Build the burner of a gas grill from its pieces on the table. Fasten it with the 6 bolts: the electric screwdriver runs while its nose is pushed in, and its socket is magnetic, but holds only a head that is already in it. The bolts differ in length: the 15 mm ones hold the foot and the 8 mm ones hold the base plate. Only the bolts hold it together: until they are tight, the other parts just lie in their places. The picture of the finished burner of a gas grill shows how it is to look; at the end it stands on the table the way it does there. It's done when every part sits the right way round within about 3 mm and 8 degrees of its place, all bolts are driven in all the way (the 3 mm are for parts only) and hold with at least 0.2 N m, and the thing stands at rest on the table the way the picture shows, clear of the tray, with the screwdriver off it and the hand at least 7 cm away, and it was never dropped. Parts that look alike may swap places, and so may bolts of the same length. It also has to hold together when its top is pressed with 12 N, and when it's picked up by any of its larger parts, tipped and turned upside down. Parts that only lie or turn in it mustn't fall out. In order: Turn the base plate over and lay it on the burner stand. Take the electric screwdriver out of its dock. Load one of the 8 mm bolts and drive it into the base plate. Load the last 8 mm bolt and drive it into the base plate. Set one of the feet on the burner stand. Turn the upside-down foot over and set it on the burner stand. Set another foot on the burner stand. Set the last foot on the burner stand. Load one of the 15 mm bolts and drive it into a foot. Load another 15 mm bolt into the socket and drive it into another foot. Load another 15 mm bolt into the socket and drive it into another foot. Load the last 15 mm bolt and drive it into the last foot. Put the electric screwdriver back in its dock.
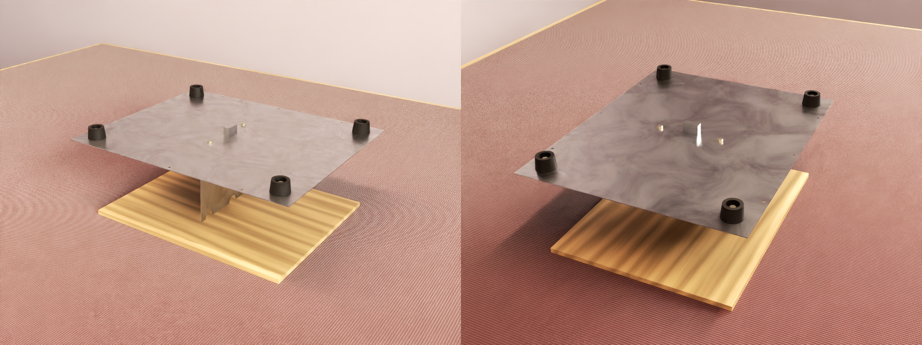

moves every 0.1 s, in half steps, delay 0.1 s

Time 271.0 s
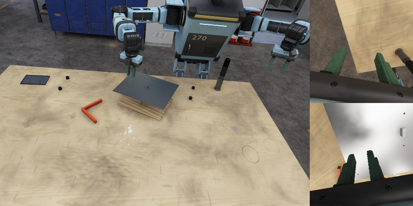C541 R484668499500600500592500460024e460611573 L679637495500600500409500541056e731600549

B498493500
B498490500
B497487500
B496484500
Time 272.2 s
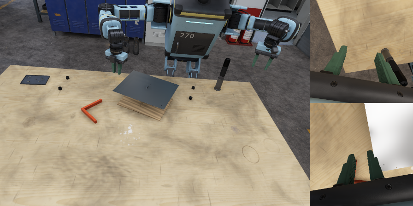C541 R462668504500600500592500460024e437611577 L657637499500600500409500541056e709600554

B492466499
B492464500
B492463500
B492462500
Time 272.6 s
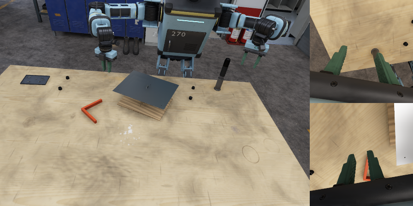C541 R445668507500600500592500460024e419611581 L640637503500600500409500541056e690600557

B492462500
B491461500
B491460500
B491460500
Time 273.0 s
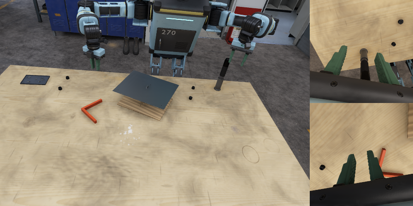C541 R430668510500600500592500460024e406611584 L626637505500600500409500541056e677600560

B491460500
R500500500 B491460500
B491460500
B491461500
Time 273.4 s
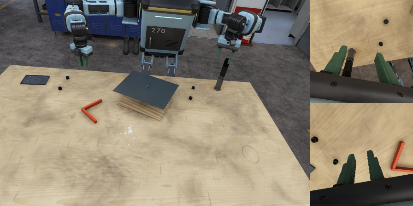C541 R413668514500600500592500460024e388611587 L608637509500600500409500541056e660600563

B491461499
B492462499
B492464500
B492465500
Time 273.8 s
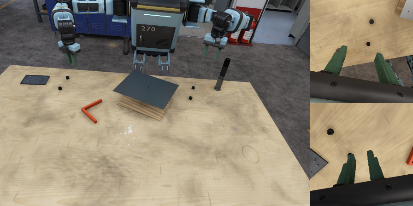C541 R395668518500600500591500460024e371611591 L591637512500600500409500541056e643600567

B492466500
B493467500
B493469500
B494471500
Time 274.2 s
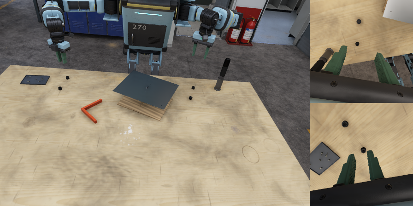C541 R381668521500600500592500460024e357611594 L576637515500600500409500541056e628600570

B494474500
B494476500
B495477500
B496479500
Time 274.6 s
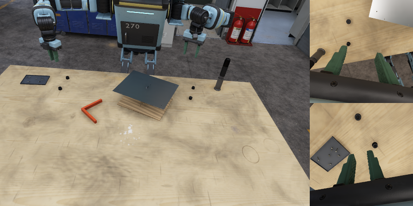C541 R368668523500600500592500460024e342611597 L563637518500600500409500541056e614600573

B496482500
B497485500
B497488500
B498491500
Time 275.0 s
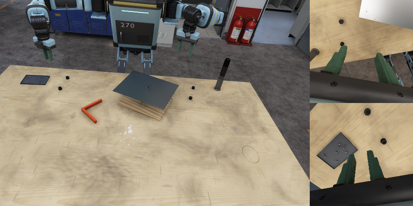C541 R361668524500600500592500460024e337611598 L556637519500600500409500541056e608600574

B498493500
B499496500
hold
hold
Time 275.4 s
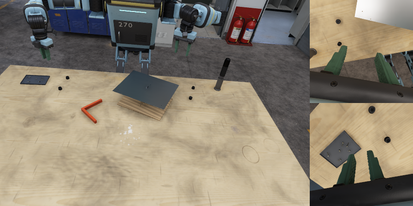C541 R358668525500600500592500460024e334611599 L553637520500600500409500541056e605600574

hold
hold
hold
hold
